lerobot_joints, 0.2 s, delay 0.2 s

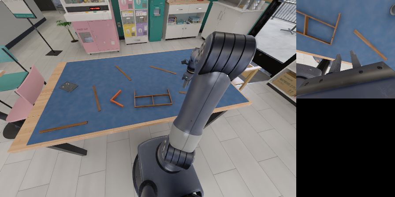R joints 31 30 82 0 68 -64, 451 -232 177, -1 1 -100, 54 -84 -1, 31. Torso joints 430. Base. Camera 13 138 687, 59 -12 -80, -20 -98 0
{"j1.pos": 30.8, "j2.pos": 29.9, "j3.pos": 82.4, "j4.pos": 0.3, "j5.pos": 67.7, "j6.pos": -63.7, "grip.pos": 28, "t1.pos": 430.0, "forward.pos": 0.0, "left.pos": 0.0, "turn_left.pos": 0.0}

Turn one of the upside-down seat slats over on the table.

{"j1.pos": 30.3, "j2.pos": 42.4, "j3.pos": 76.1, "j4.pos": 0.6, "j5.pos": 61.1, "j6.pos": -85.7, "grip.pos": 28, "t1.pos": 430.0, "forward.pos": 0.0, "left.pos": 0.0, "turn_left.pos": 0.0}
